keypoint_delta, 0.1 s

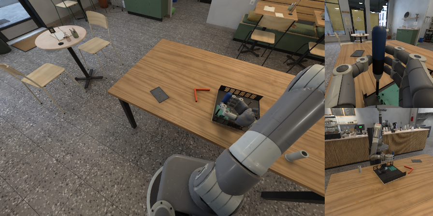R 386 613 451, -59 0 80, 80 3 59, 26, tips 0 -26 176, 30 22 177, 0 22 178, -30 23 178. Base. Head 12 56. Camera 787, 0 83 56, 100 0 0

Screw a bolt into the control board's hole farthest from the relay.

R500501500512500509488499491t500523491i500488496m500486495r500487496
